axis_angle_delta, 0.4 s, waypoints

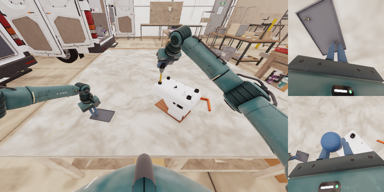R 671 -108 319, 60 16 -78, 25 -97 -1, 36. L 540 338 31, 0 0 -100, -72 70 0, 11. Base. Head 0 40. Camera 113 0 545, 77 0 -64, 0 -100 0

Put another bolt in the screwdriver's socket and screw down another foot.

right position: 0.2 0.0 -0.6; rotation: -0.53 0.72 0.45 1.0; gripper: 2.6
left position: 0.6 0.6 0.4; rotation: -0.09 0.45 -0.89 0.6
base: 0.0 0.0 0.0
